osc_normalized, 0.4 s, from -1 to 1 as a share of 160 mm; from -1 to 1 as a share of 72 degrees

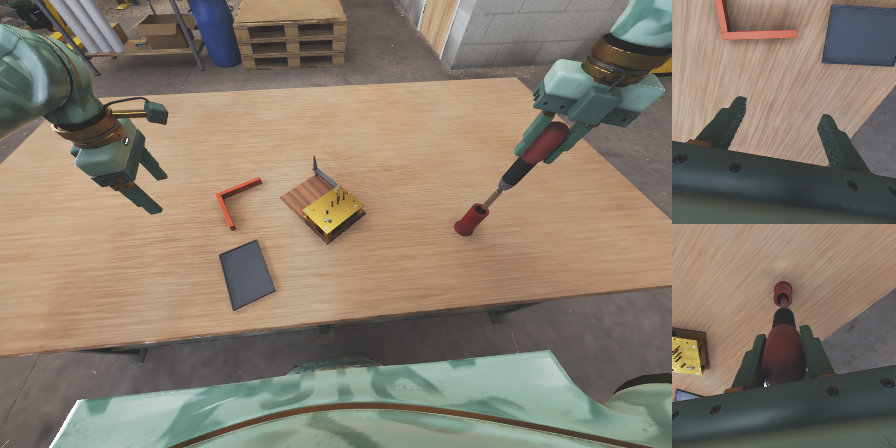R 452 -376 258, 0 1 -100, -50 -87 0, 35. L 492 316 182, 0 0 -100, -98 -20 0, 80. Base. Camera 172 -6 513, 54 -5 -84, -9 -100 0

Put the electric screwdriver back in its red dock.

[0.006, 0.005, -0.275, 0.000, 0.000, 0.000, 0.54, 0.000, 0.000, 0.000, 0.000, 0.000, 0.000, -0.45, 0.000, 0.000, 0.000]
